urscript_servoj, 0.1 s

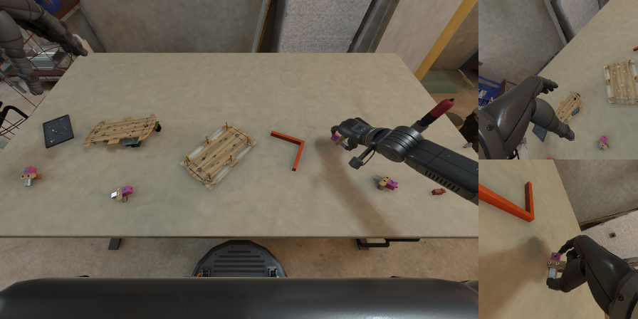R joints 39 70 -57 102 41 -29 10, 514 -372 40, 32 -20 -92, 83 54 17, 38, tips 15 11 125, 15 83 125, 6 45 63, -10 43 56, -22 42 51. L joints 85 70 -40 116 85 -99 31, 411 327 387, 0 0 -100, -98 17 0, 96, tips 15 12 123, 21 -106 124, 4 -106 125, -13 -107 122, -28 -104 102. Torso joints 272. Base. Head 0 55. Camera 91 0 587, 53 0 -85, 0 -100 0
servoj([0.6774, 1.2284, -0.9941, 1.7796, 0.7195, -0.4977, 0.1816]) # right
rq_move(155) # right
set_thumb([0.015, 0.011, 0.125]) # right
set_index([0.015, 0.083, 0.125]) # right
set_middle([0.006, 0.045, 0.063]) # right
set_ring([-0.010, 0.043, 0.056]) # right
set_little([-0.022, 0.042, 0.051]) # right
servoj([1.4814, 1.2282, -0.6913, 2.0236, 1.4845, -1.7196, 0.5396]) # left
rq_move(0) # left
set_thumb([0.015, 0.012, 0.123]) # left
set_index([0.021, -0.106, 0.124]) # left
set_middle([0.004, -0.106, 0.125]) # left
set_ring([-0.013, -0.107, 0.122]) # left
set_little([-0.028, -0.104, 0.102]) # left
set_torso([0.272])
set_base([0.000, 0.000, 0.0000])
set_head([0.0013, 0.9587])

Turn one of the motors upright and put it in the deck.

servoj([0.5629, 1.1780, -0.9175, 1.8572, 0.2991, -0.6270, 0.3439]) # right
rq_move(195) # right
set_thumb([0.016, 0.030, 0.122]) # right
set_index([0.016, 0.067, 0.124]) # right
set_little([-0.021, 0.042, 0.051]) # right
